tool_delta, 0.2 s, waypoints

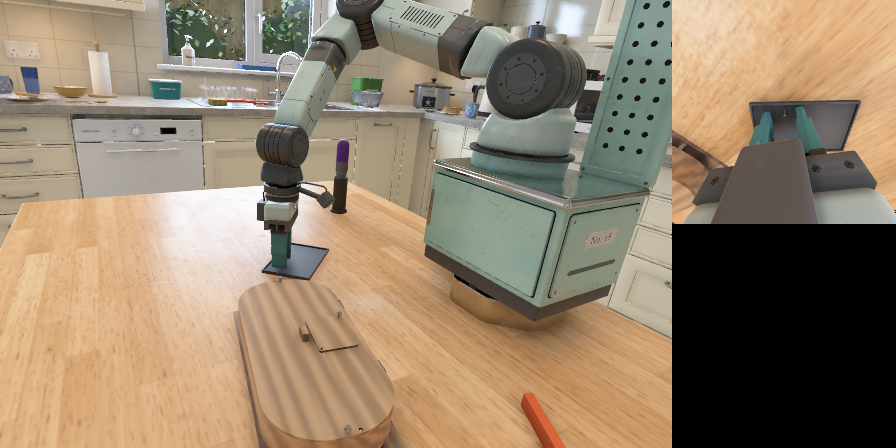R -86 352 745, 1 100 0, 7 0 100, 34. Camera 370, 2 35 94, 100 -7 0

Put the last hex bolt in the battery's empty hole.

R500500502500500500497
